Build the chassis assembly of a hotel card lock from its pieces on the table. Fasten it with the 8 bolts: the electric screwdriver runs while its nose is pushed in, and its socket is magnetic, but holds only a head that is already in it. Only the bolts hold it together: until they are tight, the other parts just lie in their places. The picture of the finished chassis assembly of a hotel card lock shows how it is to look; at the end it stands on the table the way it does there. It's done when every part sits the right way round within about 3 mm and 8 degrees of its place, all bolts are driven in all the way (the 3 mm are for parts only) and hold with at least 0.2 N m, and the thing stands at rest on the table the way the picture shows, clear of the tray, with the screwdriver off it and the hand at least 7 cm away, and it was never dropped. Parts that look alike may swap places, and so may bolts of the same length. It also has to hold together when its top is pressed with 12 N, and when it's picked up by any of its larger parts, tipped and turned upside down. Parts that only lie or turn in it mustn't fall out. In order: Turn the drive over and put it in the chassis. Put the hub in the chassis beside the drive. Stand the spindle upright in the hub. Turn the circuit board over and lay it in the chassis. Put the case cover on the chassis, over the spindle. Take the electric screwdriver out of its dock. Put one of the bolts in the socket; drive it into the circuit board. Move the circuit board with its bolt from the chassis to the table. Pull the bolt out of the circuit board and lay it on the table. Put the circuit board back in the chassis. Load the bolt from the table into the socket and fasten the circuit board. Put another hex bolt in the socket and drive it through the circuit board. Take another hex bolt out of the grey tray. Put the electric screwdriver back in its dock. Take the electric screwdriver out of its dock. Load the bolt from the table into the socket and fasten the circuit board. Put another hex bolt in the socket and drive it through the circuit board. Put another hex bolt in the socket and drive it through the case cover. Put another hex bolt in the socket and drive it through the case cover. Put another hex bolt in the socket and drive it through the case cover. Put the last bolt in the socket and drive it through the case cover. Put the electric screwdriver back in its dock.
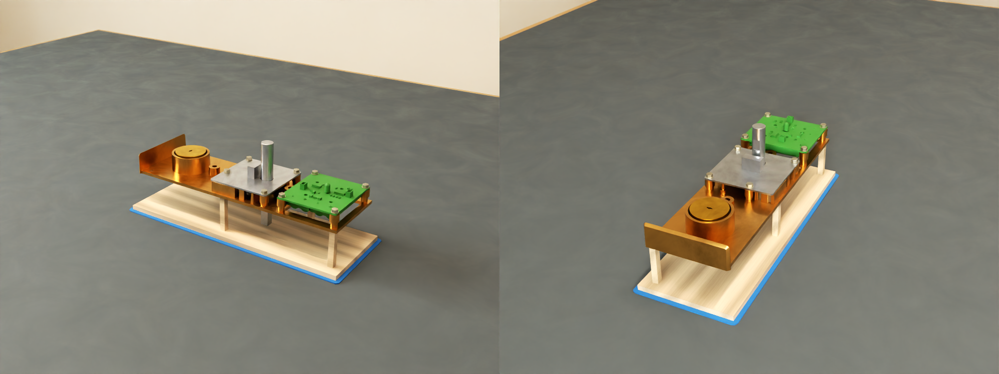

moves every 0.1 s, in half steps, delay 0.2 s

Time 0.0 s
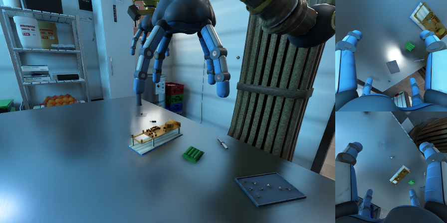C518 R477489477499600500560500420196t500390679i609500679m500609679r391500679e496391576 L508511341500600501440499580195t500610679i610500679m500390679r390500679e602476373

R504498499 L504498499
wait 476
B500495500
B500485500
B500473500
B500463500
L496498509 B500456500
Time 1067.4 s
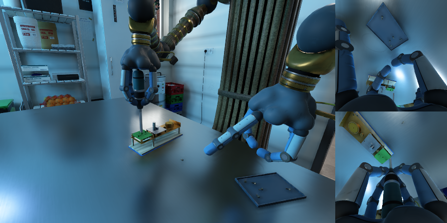C518 R475533381494600497438494422021t500479675i521500674m500520675r480499674e490488485 L560556339488598516521519404008t500514663i640500663m500486663r354500658e669468345

Rt501520486 L509532496480528492500
Rt501520487 L507538497482524493500
Rt501520487 L508542498486520492500
Rt501520487 L506548501491514494500
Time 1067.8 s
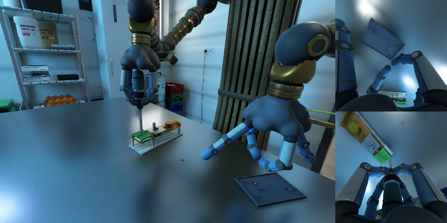C518 R475533381494600497438494422021t500479674i521500674m500520675r480499674e490487485 L562564337497600504501504400008t500514663i640500663m500486663r354500658e664465341

Rt501520487 L504552499493508497500
Rt501520486 L502550502496504501500
Rt501520486 L502542502
Rt501520487 L501530504
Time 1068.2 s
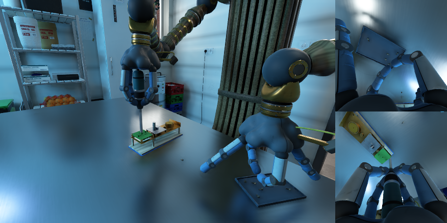C518 R475533381494600497438494422021t500479674i521500674m500520675r480499674e490487485 L563576336500600499493499400008t500514663i640500663m500486663r354500658e660468342

Rt501520487 L501516504
Rt501520487 L500506502
Rt501520486
Rt501520486
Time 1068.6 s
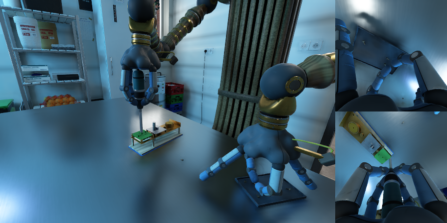C518 R475533381494600497438494422021t500479675i521500674m500520675r480499674e490487485 L563581336499600499493499400008t500514663i640500663m500486663r354500658e659470343

Rt501520486
Rt501520487
Rt501520487
Rt501520487
Rt501520486
Rt501520486
Rt501520487
Rt501520487
Rt501520487
Rt501520487
Rt501520487
Rt501520487
Rt501520487
Rt501520487
Rt501520487
Rt501520487
Rt501520487
Rt501520487m501467476
Rt501520487
Rt501520487
Rt501520487
Rt501520487
Rt501520487
Rt501520487
Rt501520487
Rt501520487
Rt501520487
Rt501520487
Rt501520487
Rt501520487
Rt501520487
Rt501520487
Rt501520487
Rt501520487
Rt501520487
Rt501520487
Rt501520487
Rt501520487
Rt501520487
Rt501520487
Rt501520487
Rt501520487
Rt501520487
Rt501520487
Rt501520487
Rt501520487m500468476
Rt501520487
Rt501520487
Rt501520487
Rt501520487
Rt501520487
Rt501520487
Rt501520487
Rt501520487
Rt501520487
Rt501520487
Rt501520487
Rt501520487
Rt501520487
Rt501520487
Rt501520487
Rt501520487
Rt501520487m501468476r529501480
Rt501520487
Rt501520487
Rt501520487
Rt501520487
Rt501520487
Rt501520487
Rt501520487
Rt501520487
Rt501520487
Rt501520487
Rt501520487
Rt501520487
Rt501520487
Rt501520487
Rt501520487
Rt501520487
Rt501520487
Rt501520487
Rt501521487
Rt501521487
Rt501521486
Rt501521486
Rt501521486
Rt501521486
Rt501521486
Rt501521486
Rt501521486
Rt501521486
Rt501521486
Rt501521486
Rt501521486
Rt501521486
Rt501521486
Rt501521486
Rt501521486
Rt501521486
Rt501521486
Rt501521486
Rt501521486
Rt501521486
Rt501521486
Rt501521486
Rt501521486
Rt501521486
Rt501521486
Rt501521486
Rt501521486
Rt501521486
Rt501521486
Rt501521486
Rt501521486
Rt501521486
Rt501521486
Rt501521486
Rt501521486m500468477
Rt501521486
Rt501521486
Rt501521486
Rt501521486
Rt501521486
Rt501521486m501468477
Rt501521486
Rt501521486
Rt501521486
Rt501521486
Rt501521486
Rt501521486
Rt501521486
Rt501521486
Rt501521486
Rt501521486
Rt501521486
Rt501521486
Rt501521486
Rt501521486
Rt501521486
Rt501521486
Rt501521486
Rt501521486
Rt501521486
Rt501521486
Rt501521486
Rt501521486
Rt501521486
Rt501521486
Rt501521486
Rt501521486
Rt501521486
Rt501521486
Rt501521486
Rt501521486
Rt501521486
Rt501521486
Rt501521486
Rt501521486
Rt501521486
Rt501521486
Rt501521486
Rt501521486
Rt501521486
Rt501521486
Rt501521486
Rt501521486
Rt501521486
Rt501521486
Rt501521486
Rt501521486
Rt501521486
Rt501521485
Rt501521485
Rt501521486
Rt501521486
Rt501521486
Rt501521486
Rt501521486
Rt501521486m500468477
Rt501521486
Rt501521486
Rt501521486
Rt501521486
Rt501521486
Rt501521486
Rt501521486
Rt501521486
Rt501521486
Rt501521486
Rt501521486
Rt501521486
Rt501521486
Rt501521486
Rt501521486
Rt501521486
Rt501521486
Rt501521486
Rt501521486
Rt501521486
Rt501521486
Rt501521486
Rt501521486
Rt501521486
Rt501521486
Rt501521486
Rt501521486
Rt501521486
Rt501521486
Rt501521486
Rt501521486
Rt501521486
Rt501521486
Rt501521486
Rt501521486
Rt501521486
Rt501521486
Rt501521486
Rt501521486
Rt501521486
Rt501521486
Rt501521486
Rt501521486
Rt501521486
Rt501521486
Rt501521486
Rt501521486
Rt501521486
Rt501521486
Rt501521486
Rt501521486
Rt501521486
Rt501521486
Rt501521486
Rt501521486
Rt501521486m501469478
Rt501521486
Rt501521486
Rt501521486
Rt501521486
Rt501521486
Rt501521486
Rt501521486
Rt501521486
Rt501521486
Rt501521486
Rt501521486
Rt501521486
Rt501521486
Rt501521486
Rt501521486
Rt501521486
Rt501521486
Rt501521486
Rt501521486
Rt501521486
R500492510t501521486
R498488521t501521486
R494482540t501521486
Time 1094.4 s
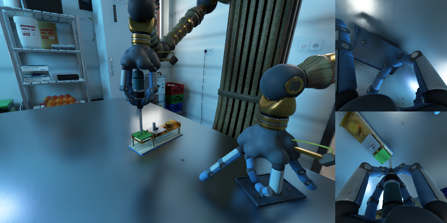C518 R475533381494600497438494422021t500480674i521500674m500520675r480499674e490488486 L563581336499600499493499400008t500514663i640500663m500486663r354500658e659471343

R491474557t501521486
R486466574t501521486
R484462585t501521486e471504561
R483460591t501521486e447482575
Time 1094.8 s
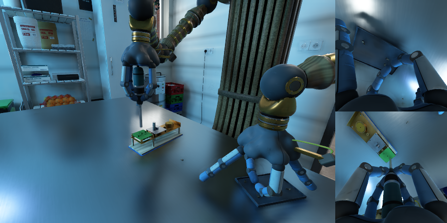C518 R474529390494600496438493422021t500480674i521500674m500520675r480499674e489492495 L563581336499600499493499400008t500514663i640500663m500486663r354500658e659471343

R480460594t501521486e434466582
R480468596502500498500t501521486e436460588
R482476597t501521486e439454593
R483482599t501521486e442446599
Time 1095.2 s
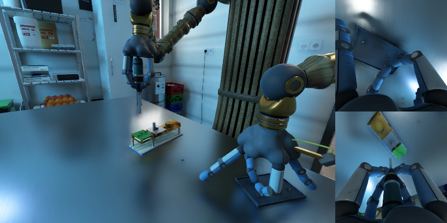C518 R470521410493600495438492422021t500480674i521500674m500520675r480499674e477488514 L563581336499600499493499400008t500514663i640500663m500486663r354500658e659471343

R481490600t501521486e447440604
R481494600t501521486e452432607
R481496601t501521486e454420609
R481498601t501521486e460412610
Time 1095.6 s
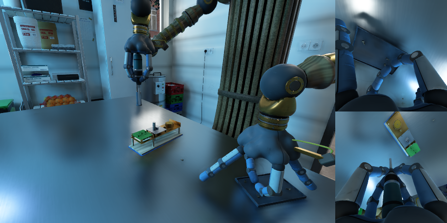C518 R466519430493600495438492422021t500480674i521500674m500520675r480499674e466476538 L563581336499600499493499400008t500514663i640500663m500486663r354500658e659471343

R479498602t501521486e481432603
R479496602t501521486
R481498601t501521486e525488595
R483498601t501521486
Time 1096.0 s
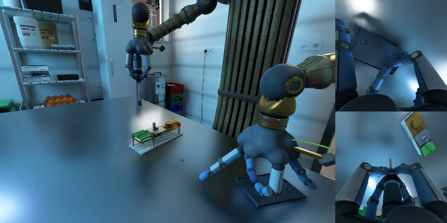C518 R462519452493600496438492422021t500480674i521500674m500520675r480499674e463463562 L563581336499600499493499400008t500514663i640500663m500486663r354500658e659471343

R483498599t501521486
R480498598t501521486e535486585
R480496596t501521486
R482494595t501521486
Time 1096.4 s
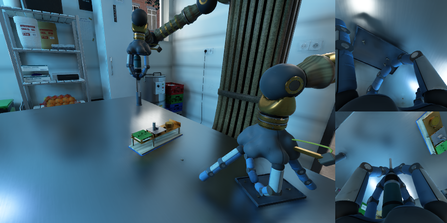C518 R458519474494600496438493422021t500480674i521500674m500520675r480499674e472461583 L563581336499600499493499400008t500514663i640500663m500486663r354500658e659471343

R482496597t501521486
R482498597t501521486e551478576
R482498597t501521486m500469478
R484498597t501521486
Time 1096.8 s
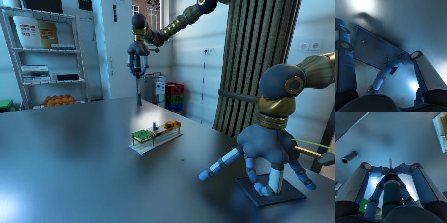C518 R453519495494600496438493422021t500480674i521500674m500520675r480499674e484458602 L563580336499600499493499400008t500514663i640500663m500486663r354500658e659470343

R484498597t501521486 L502500502
R482496595500500502500t501521486e556476558
R482496595t501521486
R482496597t501521486
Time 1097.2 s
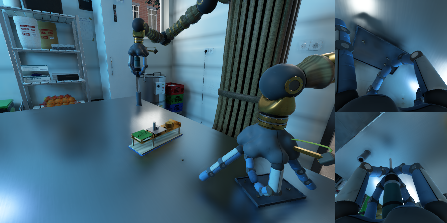C518 R449520516494600496438493422021t500480674i521500674m500520675r480499674e498454617 L563581337499600499493499400008t500514663i640500663m500486663r354500658e659471343

R484498597t501521486
R487498582t501521486
R491496559t501521486e529482523
R493496546t501521486e509450523
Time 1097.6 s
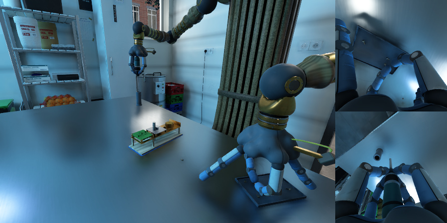C518 R445520537493600496438493422021t500479674i521500674m500520675r480499674e512450627 L563580337499600499493499400008t500514663i640500663m500486663r354500658e659471343

R493498538t501521486e494416524
R496496531t501521486e489410518
R500494522t501521486e492436510
R502494510t501521486
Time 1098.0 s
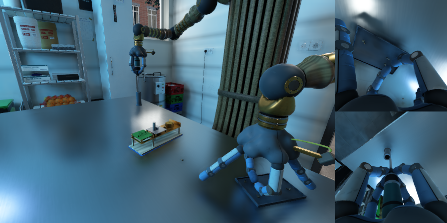C518 R443520547494600496438493422021t500479674i521500674m500520675r480499674e513435632 L563580337499600499493499400008t500514663i640500663m500486663r354500658e659471343

Rt501521486
Rt501521486
Rt501521486
Rt501521486
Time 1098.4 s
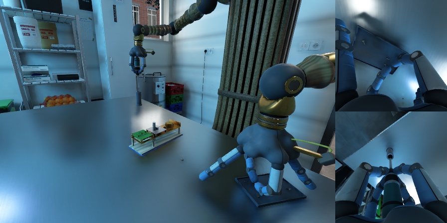C518 R443520549493600496438493422021t500480674i521500673m500520675r480499674e513432632 L563580337499600499493499400008t500514663i640500663m500486663r354500658e659471343

Rt501521486
Rt501521486
Rt501521486
Rt501521486
Rt501521486
Rt501521486
Rt501521486
Rt501521486
Rt501521486
Rt501521486
Rt501521486
Rt501521486
Rt501521486
Rt501521486
Rt501521486
Rt501521486
Rt501521486
Rt501521486
Rt501521486
Rt501521486
Rt501521486i472500480
Rt501521486
Rt501521486
Rt501521486
Rt501521486
Rt501521486
Rt501521486
Rt501521486
Rt501521486
Rt501521486
R502500502t501521486
R502506502t501521486
R502516500t501521486
R502526500t501521486
R502536500502500500500t501521486e482500491
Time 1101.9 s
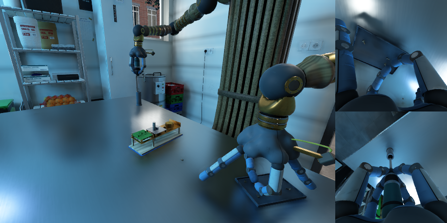C518 R442522549494600496438493422021t500480674i521500673m500520675r480499674e513433632 L563580337499600499493499400008t500514663i640500663m500486663r354500658e659471343

R502544500t501521486e472480491
R502552500t501521486e467468488
R502554502t501521486e462464485
R502556500t501521486e460470483
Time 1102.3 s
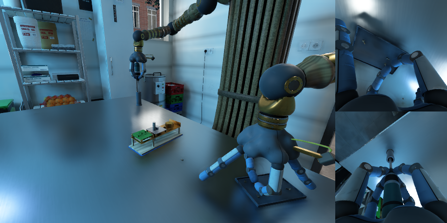C518 R442533549494600497438494422021t500480674i521500673m500520675r480499674e508431630 L563580337499600499493499400008t500514663i640500663m500486663r354500658e659471343

R502556500t501521486
R502548500t501521486e488522488
R504542501t501521486
R504532501t501521486
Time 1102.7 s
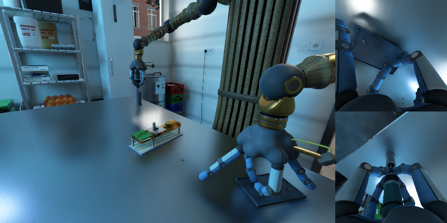C518 R442546549494600497438494422021t500480674i521500673m500520675r480499674e502430627 L563580337499600499493499400008t500514663i640500663m500486663r354500658e659471343

R502520502t501521486
R502506500t501521486
Rt501521486
R504496499500500500500t501521486
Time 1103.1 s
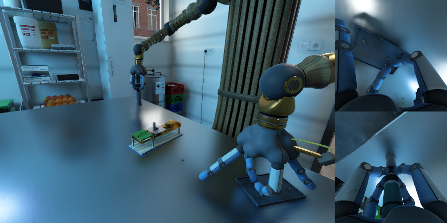C518 R442552549494600497438494422021t500480674i521500673m500520675r480499674e502434626 L563580337499600499493499400008t500514663i640500663m500486663r354500658e659471343

Rt501521486
Rt501521486
Rt501521486
Rt501521486
Rt501521486
Rt501521486
Rt501521486
R502500500t501521486
R502502500t501521486
R502504502t501521486
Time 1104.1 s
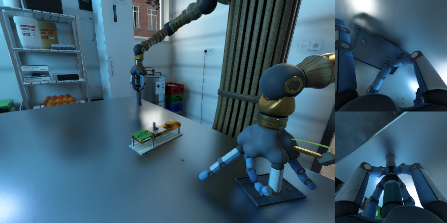C518 R442552549494600497438494422021t500480674i521500673m500520675r480499674e502434626 L563580337499600499493499400008t500514663i640500663m500486663r354500658e659471343

R502504502t501521486
R502502502t501521486
R502504502t501521486
R502506502t501521486r529500480
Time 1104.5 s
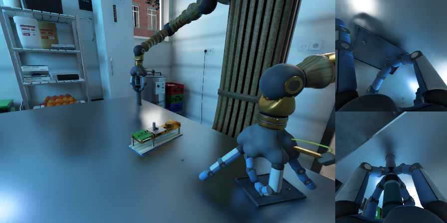C518 R442554549494600497438494422021t500480674i521500673m500520675r480499674e502435626 L563580337499600499493499400008t500514663i640500663m500486663r354500658e659471343

R502496502t501521486
Rt501521486
Rt501521486
Rt501521486
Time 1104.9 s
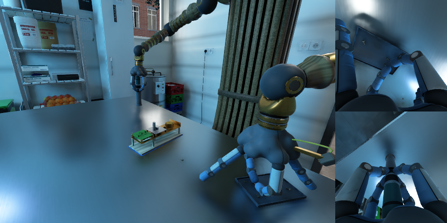C518 R442554549494600497438494422021t500480674i521500673m500520675r480499674e502436626 L563581337499600499493499400008t500514663i640500663m500486663r354500658e659471343

Rt501521486
Rt501521486
Rt501521486
Rt501521486
Rt501521486
Rt501521486
Rt501521486
R502498502t500512493i483500490m500482489r517500490
Rt500501499i498500499m500498499r502500499
Rt500499500i501500500m500501500r499500500
Rt500499500i501500500m500501500r499500500
Rt500498500i501500500m500501500r499500500
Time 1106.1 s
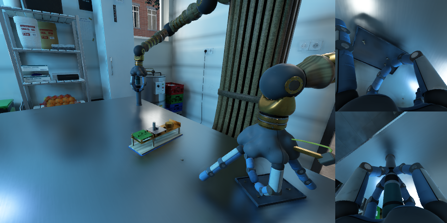C518 R442554549494600497438494422025t500478675i522500674m500522676r478499675e502436626 L563580337499600499493499400008t500514663i640500663m500486663r354500658e659471343

Rt500498500i502500500m500501500r498500500
Rt500489502i511500502m500511501r488500502
Rt500482503i522499504m500522502r481500503
Rt500478503i524500504m500525502r477500503
Rt500480502i522500503m500521502r479501502
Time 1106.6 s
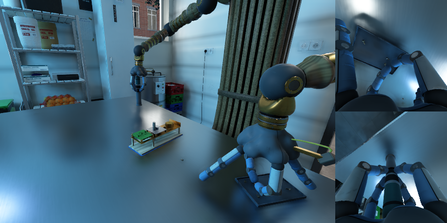C518 R442554549494600497438494422039t500470676i529500675m500529676r471499676e502436626 L563581337499600499493499400008t500514663i640500663m500486663r354500658e659471343

Rt500487501i512500501
Ri506500500r492500500
Rm500503500
Rt500499500i501500500
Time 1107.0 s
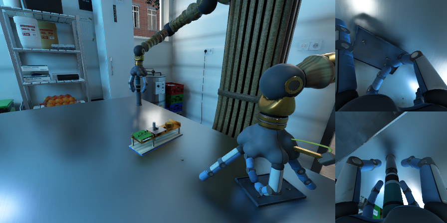C518 R442554549494600497438494422086t500447679i553500679m500553679r448500679e502436626 L563581337499600499493499400008t500514663i640500663m500486663r354500658e659471343

R502494500r499500500
R502486500
R502470502
R502452502
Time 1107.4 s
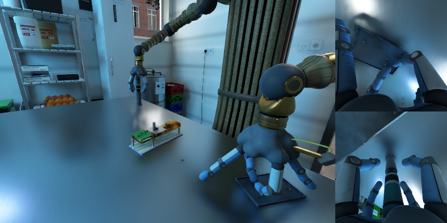C518 R442553549494600497438494422090t500446679i554500679m500555679r445500679e502435626 L563581337499600499493499400008t500514663i640500663m500486663r354500658e659471343

R502436500
R502422500
R502414500e502442508
R502414500
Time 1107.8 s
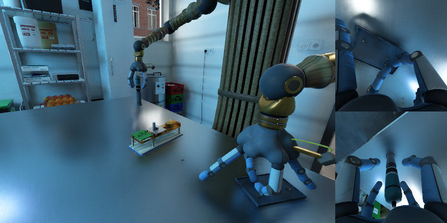C518 R442542549494600497438494422090t500445679i554500679m500555679r445500679e504427629 L563580337499600499493499400008t500514663i640500663m500486663r354500658e659471343

R502420502
R502430502
R502442502e500460502
R502462500
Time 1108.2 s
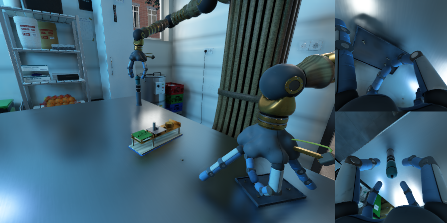C518 R442524549494600497438494422090t500445679i554500679m500555679r445500679e506415631 L563581337499600499493499400008t500514663i640500663m500486663r354500658e659470343

R502478498
R502490500
hold
hold
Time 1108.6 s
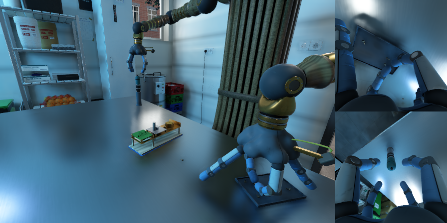C518 R442517549494600497438494422090t500445679i554500679m500555679r445500679e506411631 L563581337499600499493499400008t500514663i640500663m500486663r354500658e659470343

hold
hold
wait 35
R502502500502500498500
R504510497503500495500
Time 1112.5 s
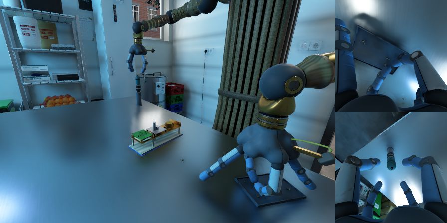C518 R442517549494600497438494422090t500445679i554500679m500555679r445500679e506411631 L563580337499600499493499400008t500514663i640500663m500486663r354500658e659470343

R503522495505500495500
R501534496505500495500
R502548498505500495500
R502556500503500495500e474532483
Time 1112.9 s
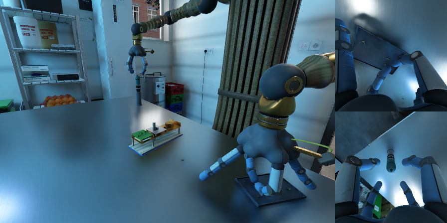C518 R442522549498600500438499422090t500445679i554500679m500555679r445500679e502414628 L563581337499600499493499400008t500514663i640500663m500486663r354500658e659470343

R502560502
R502562500
R504562501
R504562501e489538488
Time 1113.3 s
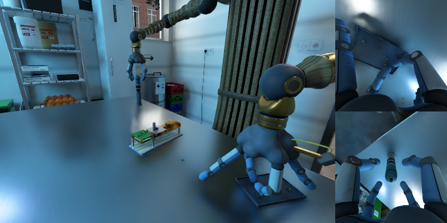C518 R442535549501600501438501422090t500445679i554500679m500555679r445500679e498422626 L563580337499600499493499400008t500514663i640500663m500486663r354500658e659471343

R502556502
R502548502
R502536500
R504524499
